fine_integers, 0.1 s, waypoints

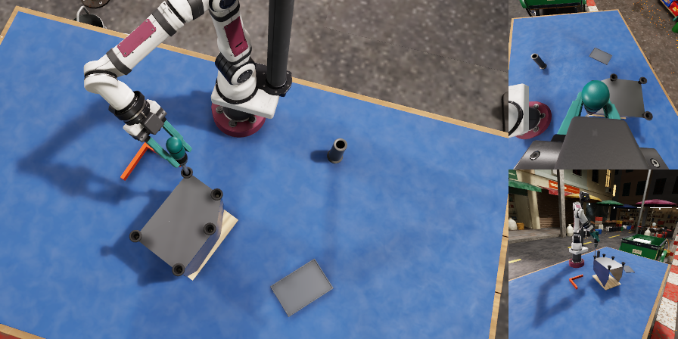R 286 -38 348, 21 60 -77, 95 -32 1, 34. Camera 560 228 1307, -29 -10 -95, -29 96 -1
28584,-3764,34848,-21470,-15438,-7716,3399

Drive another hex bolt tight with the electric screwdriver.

28558,-3758,34535,-21261,-15462,-7732,2412
